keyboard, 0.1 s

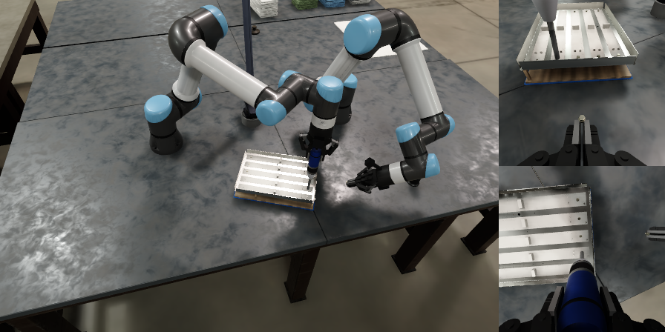R 233 845 814, -1 100 -1, 96 1 -28, 38. L 403 1005 816, -77 60 21, 27 1 96, 2. Camera 1076, 0 74 67, 100 0 0

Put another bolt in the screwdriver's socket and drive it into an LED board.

R> f1 w1 x37 L> x2
